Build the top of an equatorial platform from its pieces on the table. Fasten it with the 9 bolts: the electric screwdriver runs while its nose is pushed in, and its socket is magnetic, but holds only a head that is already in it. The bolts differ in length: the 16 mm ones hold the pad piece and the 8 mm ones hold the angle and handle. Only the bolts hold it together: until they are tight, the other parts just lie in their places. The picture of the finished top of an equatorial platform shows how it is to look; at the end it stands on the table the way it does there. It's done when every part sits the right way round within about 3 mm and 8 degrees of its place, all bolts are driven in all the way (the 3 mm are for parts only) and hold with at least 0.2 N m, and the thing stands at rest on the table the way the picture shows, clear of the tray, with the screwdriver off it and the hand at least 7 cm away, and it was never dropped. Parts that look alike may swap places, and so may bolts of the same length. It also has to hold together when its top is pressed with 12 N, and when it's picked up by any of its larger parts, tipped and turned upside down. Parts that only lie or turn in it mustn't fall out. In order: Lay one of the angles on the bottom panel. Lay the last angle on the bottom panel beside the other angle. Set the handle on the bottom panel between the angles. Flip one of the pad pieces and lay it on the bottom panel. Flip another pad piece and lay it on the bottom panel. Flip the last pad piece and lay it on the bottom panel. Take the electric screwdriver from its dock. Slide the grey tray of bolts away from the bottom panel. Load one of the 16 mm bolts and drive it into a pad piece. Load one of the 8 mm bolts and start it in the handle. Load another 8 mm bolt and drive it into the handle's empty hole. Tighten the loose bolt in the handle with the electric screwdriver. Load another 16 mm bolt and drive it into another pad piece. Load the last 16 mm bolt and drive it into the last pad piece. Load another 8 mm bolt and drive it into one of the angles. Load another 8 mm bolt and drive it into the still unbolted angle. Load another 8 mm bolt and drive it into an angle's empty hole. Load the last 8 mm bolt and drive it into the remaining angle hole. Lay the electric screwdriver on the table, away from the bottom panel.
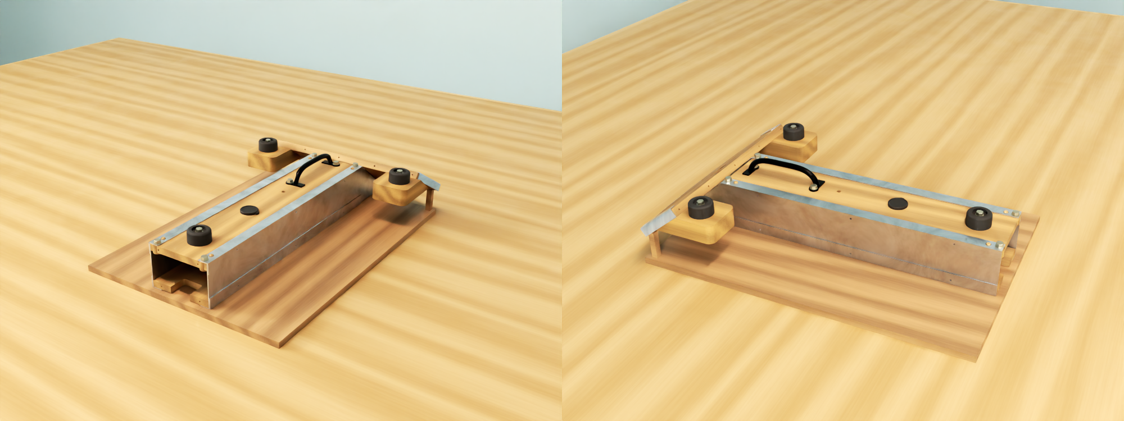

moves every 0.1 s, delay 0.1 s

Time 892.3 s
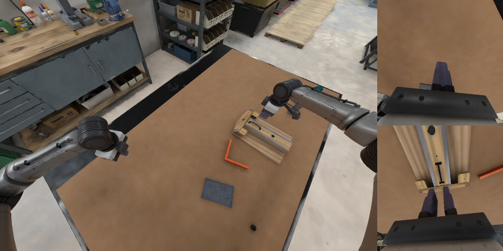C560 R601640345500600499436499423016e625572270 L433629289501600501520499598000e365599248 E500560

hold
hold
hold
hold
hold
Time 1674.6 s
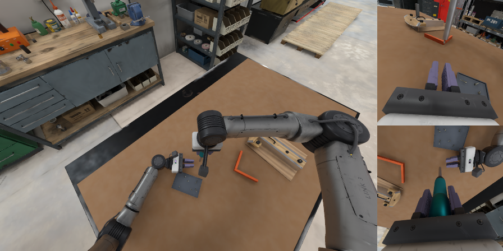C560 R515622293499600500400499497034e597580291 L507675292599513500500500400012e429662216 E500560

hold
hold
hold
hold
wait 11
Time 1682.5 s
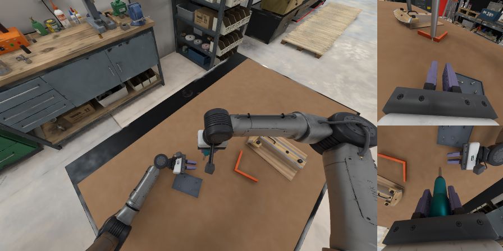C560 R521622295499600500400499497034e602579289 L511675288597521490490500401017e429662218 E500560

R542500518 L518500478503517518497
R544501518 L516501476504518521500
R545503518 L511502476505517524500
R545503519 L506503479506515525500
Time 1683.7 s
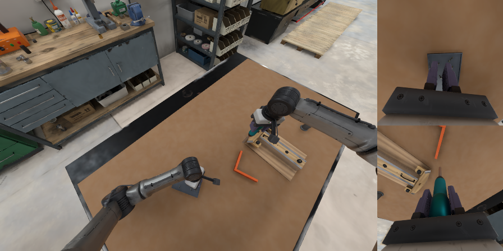C560 R579623320500600500400500498034e634575259 L513677268516598484451494413014e430650246 E500560

R543502518 L490508503510499511500
R544501519 L493509503507499508500
R544502519 L496509502504499504500
R545502518 L498508501501500502500
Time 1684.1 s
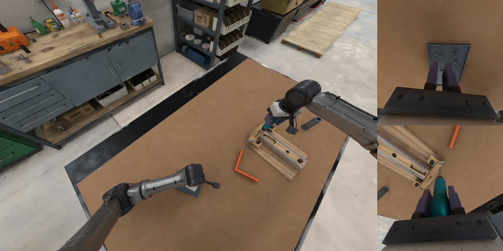C560 R598626330500600500400500497034e637576258 L509682271500600499454499411014e430652249 E500560

R542504516e501498499 L500505500
R535507514 L501502500e500498499
R526508512
R516510509501500500500
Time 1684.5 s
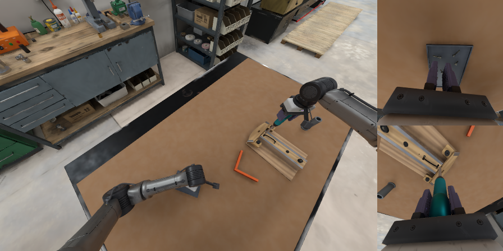C560 R615628337500600500400500497034e638575258 L509683271499600499454499411014e431652248 E500560

R509511506
R504508503
R501505501
hold
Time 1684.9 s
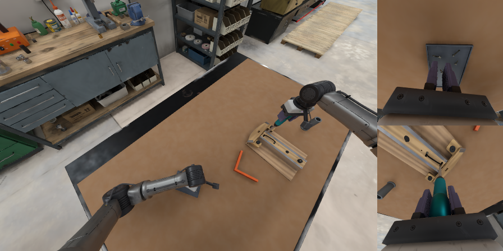C560 R618633339500600501400500497034e637577259 L508684271499600499454499411014e430652248 E500560

hold
hold
hold
hold
hold
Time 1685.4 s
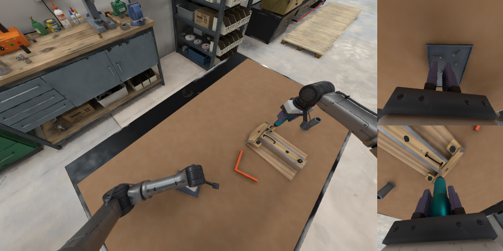C560 R618634339500600501400500497034e637578259 L508684271499600499454499411014e430652248 E500560

hold
hold
hold
hold
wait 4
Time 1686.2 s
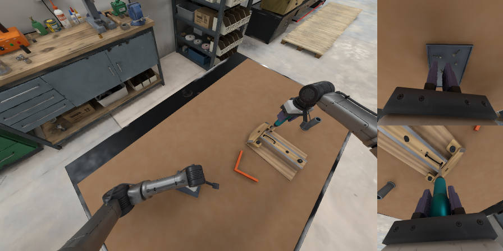C560 R618634339500600501400500497034e637578259 L508684271499600499454499411014e430652248 E500560

hold
hold
hold
hold
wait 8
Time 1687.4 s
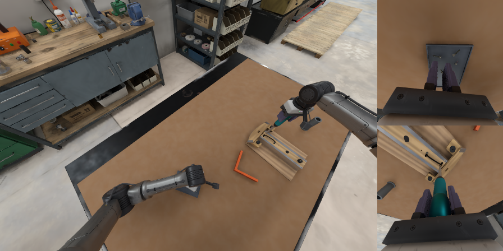C560 R618634339500600501400500497034e637578259 L508684271499600499454499411014e430652248 E500560

hold
hold
hold
hold
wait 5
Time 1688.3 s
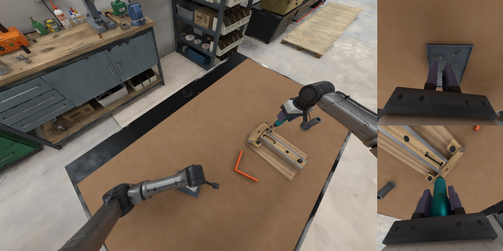C560 R618634339500600501400500497034e637578259 L508684271499600499454499411014e430652248 E500560

hold
hold
hold
hold
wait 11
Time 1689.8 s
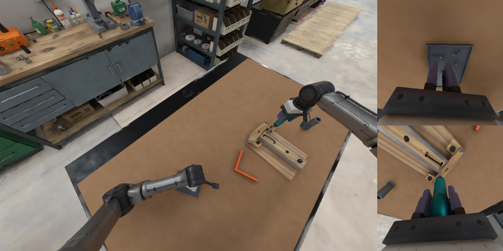C560 R618634339500600501400500497034e637578259 L508684271499600499454499411014e430652248 E500560

hold
hold
hold
hold
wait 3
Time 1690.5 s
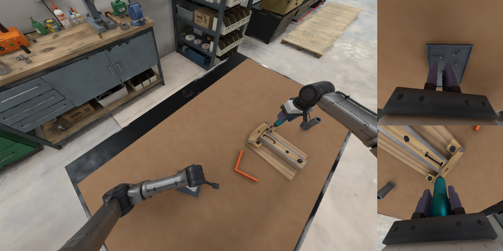C560 R618634339500600501400500497034e637578259 L508684271499600499454499411014e430652248 E500560

hold
hold
hold
hold
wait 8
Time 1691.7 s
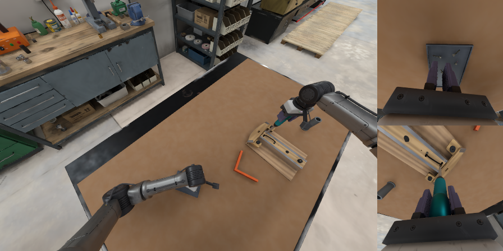C560 R618634339500600501400500497034e637578259 L508684271499600499454499411014e430652248 E500560

hold
hold
hold
hold
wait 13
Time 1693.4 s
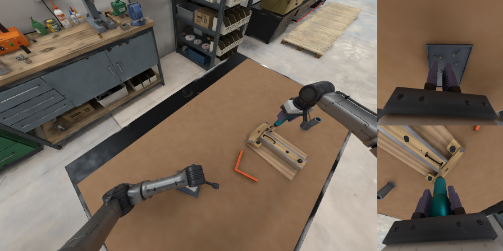C560 R618634339500600501400500497034e637578259 L508684271499600499454499411014e430652248 E500560

hold
hold
hold
hold
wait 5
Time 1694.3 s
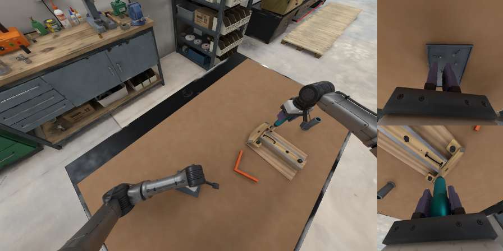C560 R618634339500600501400500497034e637578259 L508684271499600499454499411014e430652248 E500560

hold
hold
hold
hold
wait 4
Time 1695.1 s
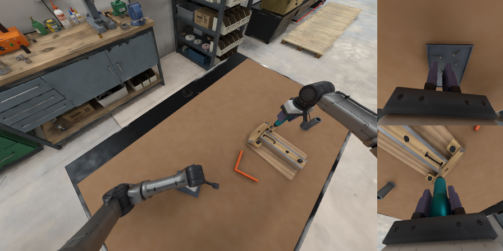C560 R618634339500600501400500497034e637578259 L508684271499600499454499411014e430652248 E500560

hold
hold
hold
hold
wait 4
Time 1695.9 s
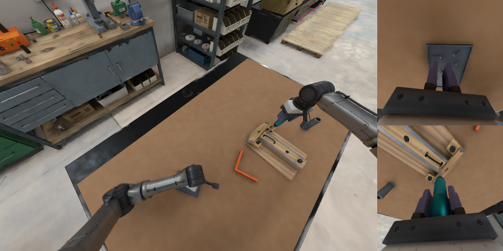C560 R618634339500600501400500497034e637578259 L508684271499600499454499411014e430652248 E500560

hold
hold
hold
hold
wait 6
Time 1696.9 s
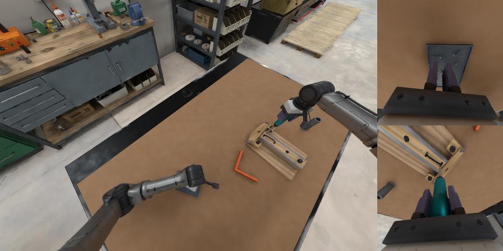C560 R618634339500600501400500497034e637578259 L508684271499600499454499411014e430652248 E500560

hold
hold
hold
hold
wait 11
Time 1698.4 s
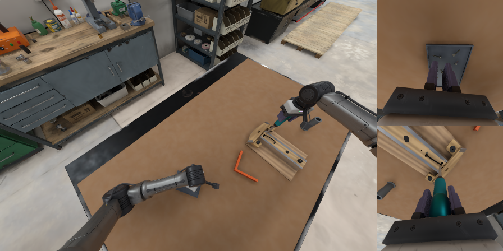C560 R618634339500600501400500497034e637578259 L508684271499600499454499411014e430652248 E500560

hold
hold
hold
hold
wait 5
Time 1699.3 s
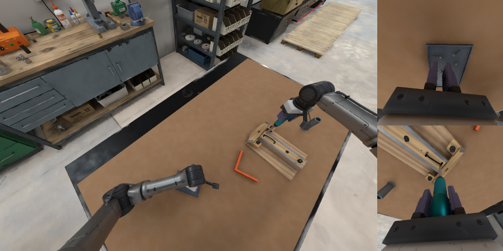C560 R618634339500600501400500497034e637578259 L508684271499600499454499411014e430652248 E500560

hold
hold
hold
hold
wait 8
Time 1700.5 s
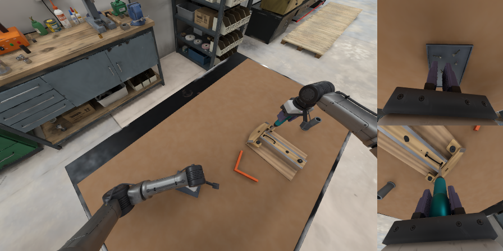C560 R618634339500600501400500497034e637578259 L508684271499600499454499411014e430652248 E500560

hold
hold
hold
hold
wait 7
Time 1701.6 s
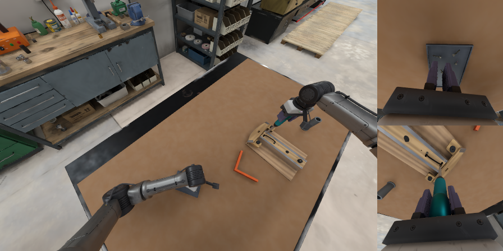C560 R618634339500600501400500497034e637578259 L508684271499600499454499411014e430652248 E500560

hold
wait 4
R500498500
R501495500
R500493497
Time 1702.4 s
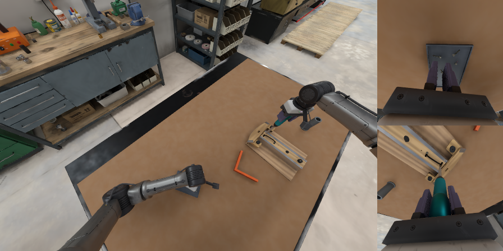C560 R618633339500600501400500497034e637578259 L508684271499600499454499411014e430652248 E500560

R499494492
R498497487
R498501485
R498504488
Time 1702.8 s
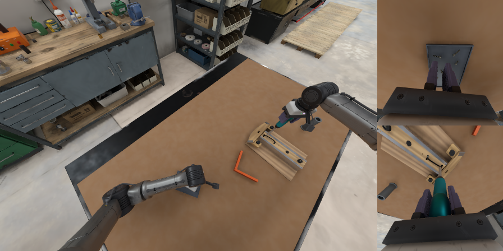C560 R618632335500600501400500497034e639577256 L508684271499600499454499411014e430652248 E500560

R500507494
R501508498
R501507500
R501504501
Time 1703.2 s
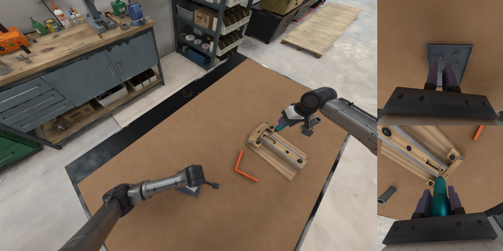C560 R618635333500600501400500497034e640578253 L508684271499600499454499411014e430652248 E500560

R502501502
R502499502
R502499502
R502499502
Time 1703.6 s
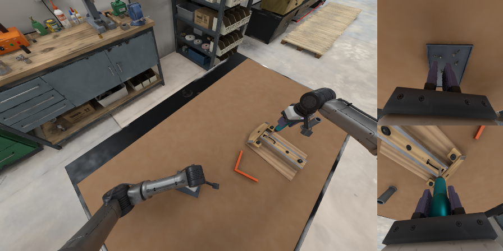C560 R618636333500600501400500497034e640578254 L508684271499600499454499411014e430652248 E500560

R502498503
R503498503
hold
hold
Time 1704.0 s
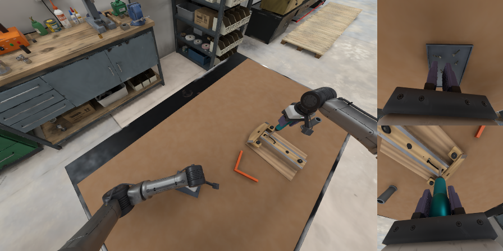C560 R619636334500600501400500497034e640578254 L508684271499600499454499411014e430652248 E500560

hold
R499497499
R499493499
R500490500
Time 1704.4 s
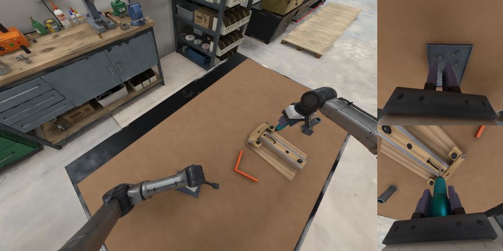C560 R619635334500600501400500497034e640578254 L508684271499600499454499411014e430652248 E500560

R500489500
R500491500
hold
hold
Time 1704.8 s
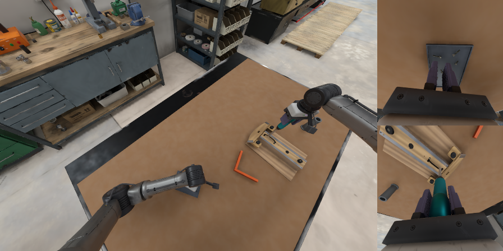C560 R619632334500600501400500497034e640577254 L508684271499600499454499411014e430652248 E500560

hold
hold
hold
hold
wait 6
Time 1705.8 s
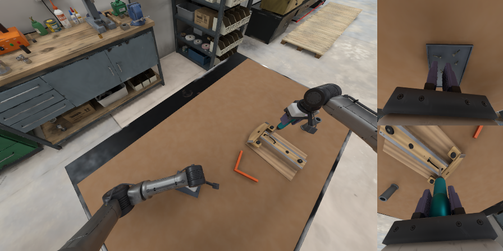C560 R619632334500600501400500497034e640577254 L508684271499600499454499411014e430652248 E500560

hold
hold
hold
hold
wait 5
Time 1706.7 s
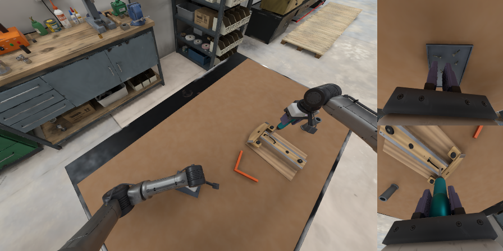C560 R619632334500600501400500497034e640577254 L508684271499600499454499411014e430652248 E500560

hold
hold
hold
hold
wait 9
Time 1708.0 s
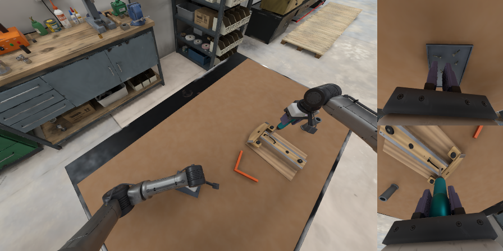C560 R619632334500600501400500497034e640577254 L508684271499600499454499411014e430652248 E500560

hold
hold
hold
hold
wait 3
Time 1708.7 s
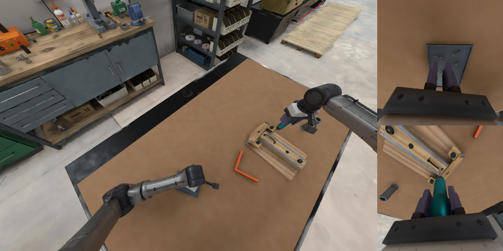C560 R619632334500600501400500497034e640577254 L508684271499600499454499411014e430652248 E500560

hold
hold
hold
hold
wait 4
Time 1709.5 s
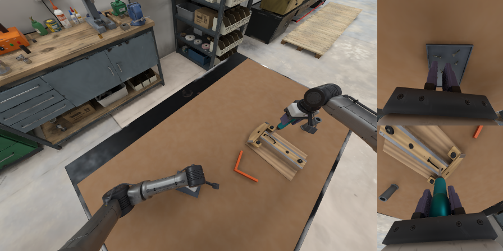C560 R619632334500600501400500497034e640577254 L508684271499600499454499411014e430652248 E500560

hold
hold
hold
hold
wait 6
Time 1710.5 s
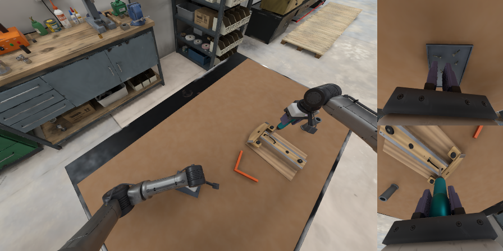C560 R619632334500600501400500497034e640577254 L508684271499600499454499411014e430652248 E500560

hold
hold
hold
hold
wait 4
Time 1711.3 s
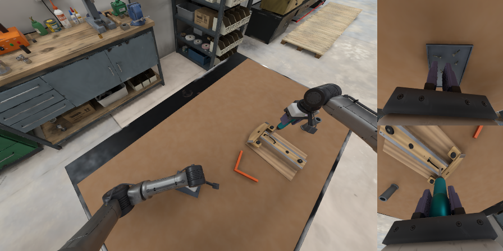C560 R619632334500600501400500497034e640577254 L508684271499600499454499411014e430652248 E500560

hold
hold
hold
hold
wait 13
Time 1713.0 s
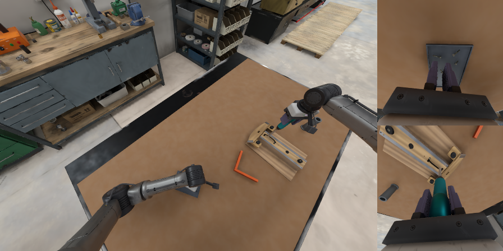C560 R619632334500600501400500497034e640577254 L508684271499600499454499411014e430652248 E500560

hold
hold
hold
hold
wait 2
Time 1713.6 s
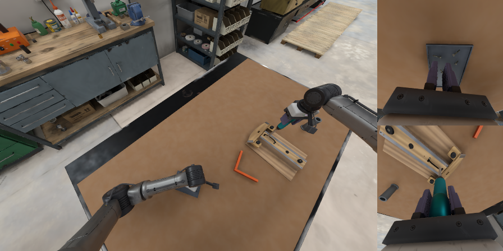C560 R619632334500600501400500497034e640577254 L508684271499600499454499411014e430652248 E500560

hold
hold
hold
hold
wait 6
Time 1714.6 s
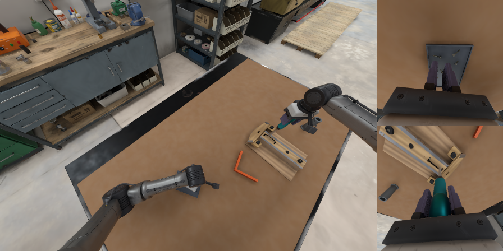C560 R619632334500600501400500497034e640577254 L508684271499600499454499411014e430652248 E500560

hold
hold
hold
hold
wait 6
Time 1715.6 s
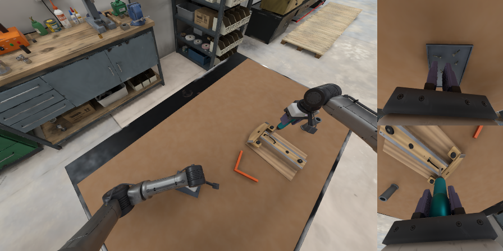C560 R619632334500600501400500497034e640577254 L508684271499600499454499411014e430652248 E500560

hold
hold
hold
hold
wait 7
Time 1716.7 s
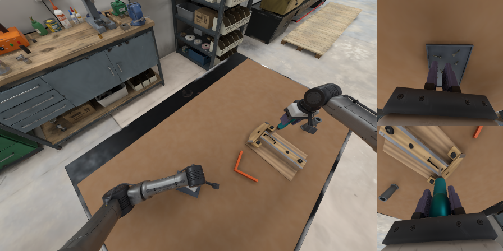C560 R619632334500600501400500497034e640577254 L508684271499600499454499411014e430652248 E500560

hold
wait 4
R500499501
R500499504
R501499508
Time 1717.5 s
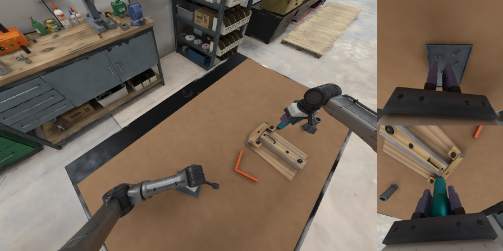C560 R619632334500600501400500497034e640577254 L508684271499600499454499411014e430652248 E500560

R501498512
R501499513
R501502511
R501505507
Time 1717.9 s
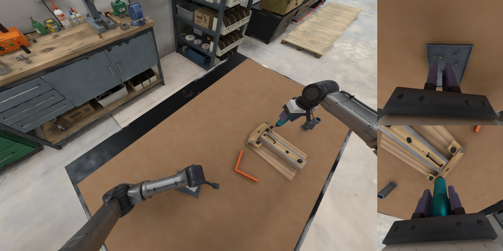C560 R619632339500600501400500497034e638578258 L508684271499600499454499411014e430652248 E500560

R501505503
R500503500
hold
hold
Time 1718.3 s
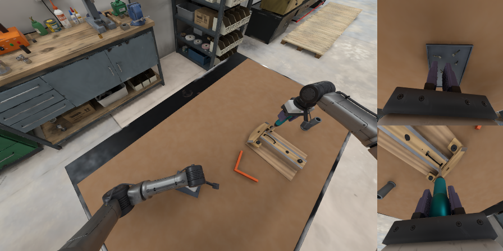C560 R619634340500600501400500497034e636579259 L508684271499600499454499411014e430652248 E500560

hold
hold
hold
hold
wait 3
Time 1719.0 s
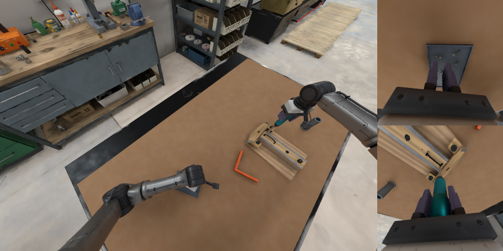C560 R619634340500600501400500497034e636579259 L508684271499600499454499411014e430652248 E500560

hold
hold
hold
hold
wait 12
